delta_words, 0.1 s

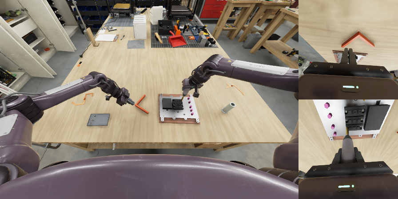R 264 535 465, -1 93 37, -100 -1 0, 36. L -120 601 387, 56 83 0, -1 0 100, 3. Base. Head 0 55. Camera 706, 0 82 57, 100 0 0

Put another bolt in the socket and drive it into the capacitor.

R right 1 up 9 away 1 tipaway 0 close 36 L away 1 close 3 B500500500
